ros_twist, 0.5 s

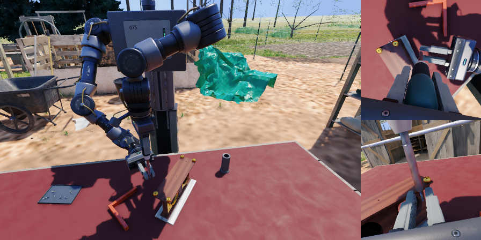R 539 41 147, 81 57 -11, 57 -82 0, 16. L 546 44 286, 0 1 -100, -87 -49 -1, 35. Base. Camera 1036 199 665, -88 -5 -48, -5 100 -2

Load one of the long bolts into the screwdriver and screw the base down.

right_twist: {linear: {x: -0.006, y: -0.005, z: 0.000}, angular: {x: 0.00, y: 0.00, z: 0.00}}
right_gripper: {position: 0.016}
left_twist: {linear: {x: 0.001, y: 0.000, z: 0.008}, angular: {x: 0.00, y: 0.00, z: 0.00}}
left_gripper: {position: 0.025}
cmd_vel: {linear: {x: 0.000, y: 0.000}, angular: {z: 0.000}}
